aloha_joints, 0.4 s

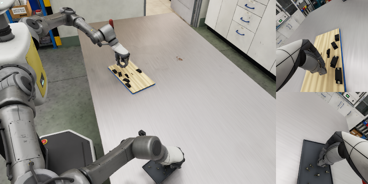R joints 24 88 -48 115 46 -40 59, 579 -486 6, 0 4 -100, 100 -5 0, 0, tips 19 47 122, 20 55 124, 7 47 74, -11 44 66. L joints 46 70 -58 130 59 -52 28, 552 195 44, -2 -2 -100, -70 72 0, 0, tips 19 -46 122, 20 -56 123, 7 -48 69, -11 -45 62. Torso joints 600. Base. Camera 327 -848 794, 22 70 -67, 95 -30 0
[0.802, 1.214, -1.005, 2.268, 1.029, -0.906, 0.496, 0.00, 0.019, -0.046, 0.122, 0.020, -0.056, 0.123, 0.007, -0.048, 0.069, -0.011, -0.045, 0.062, 0.418, 1.533, -0.842, 2.001, 0.796, -0.701, 1.023, 0.00, 0.019, 0.047, 0.122, 0.020, 0.055, 0.124, 0.007, 0.047, 0.074, -0.011, 0.044, 0.066, 0.600, 0.000, 0.000, 0.000]

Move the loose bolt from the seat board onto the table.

[0.888, 1.129, -1.031, 2.230, 1.070, -0.949, 0.471, 0.00, 0.019, -0.051, 0.120, 0.021, -0.052, 0.122, 0.007, -0.048, 0.070, -0.011, -0.046, 0.062, 0.414, 1.525, -0.845, 1.994, 0.788, -0.699, 1.024, 0.00, 0.019, 0.050, 0.121, 0.021, 0.052, 0.122, 0.006, 0.047, 0.075, -0.011, 0.044, 0.067, 0.603, 0.000, 0.000, 0.000]
